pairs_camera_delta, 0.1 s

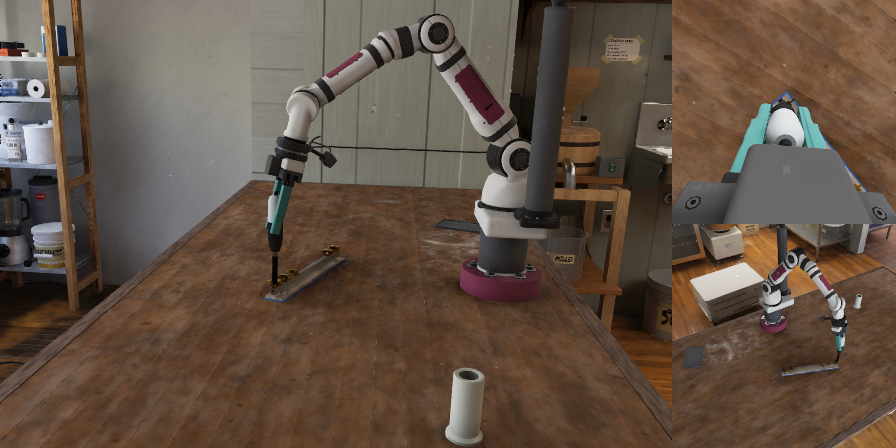R -124 3 1225, -26 95 17, -35 -26 90, 30. Camera 470, 2 -97 -25

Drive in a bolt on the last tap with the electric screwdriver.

position x=+0 y=+3 z=+1 grip=-9
